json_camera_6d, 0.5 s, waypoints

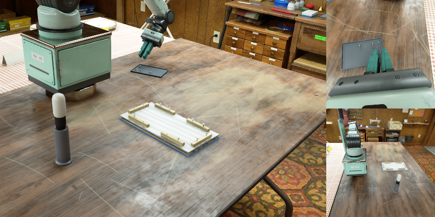R -92 -246 1766, -44 85 -29, -88 -36 30, 11. Camera 655, 5 -89 -46
{"arm": {"position": [-0.092, -0.246, 1.766], "rotation": [-0.148, -0.383, -0.912, -0.883, -0.363, 0.296], "gripper": 0.011}}

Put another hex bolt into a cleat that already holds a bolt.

{"arm": {"position": [-0.095, -0.225, 1.777], "rotation": [-0.146, -0.390, -0.909, -0.885, -0.359, 0.296], "gripper": 0.011}}
